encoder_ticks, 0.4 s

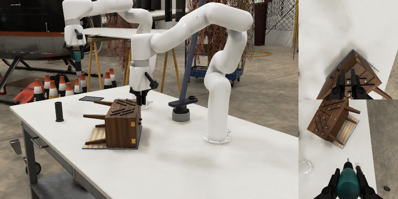R joints -1 -11 2 105 14 85 97, 482 -267 384, 3 24 -97, 99 -13 0, 37. L joints 30 -21 -6 137 -2 63 -63, 395 187 230, 0 0 -100, 100 4 0, 12. Camera 1191 1366 635, -56 -78 -27, -81 58 -2
2038,1919,2066,3240,2208,3014,3152,37,2390,1814,1976,3606,2020,2770,1337,12

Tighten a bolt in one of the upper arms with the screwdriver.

2087,1841,2152,3313,2232,2988,3277,27,2316,1778,1988,3622,2023,2790,1612,12
